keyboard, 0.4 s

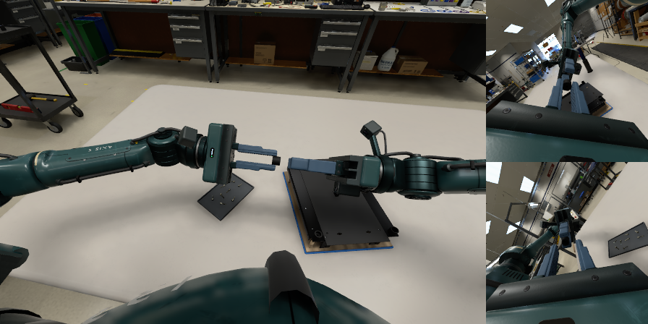R 99 269 264, -98 0 17, 12 71 69, 34. L 51 266 271, 98 0 -17, -12 70 -70, 16. Base. Head 10 45. Camera 1257, 0 71 71, 100 0 0

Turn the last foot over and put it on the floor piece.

R> a17 r4 w3 L> x8
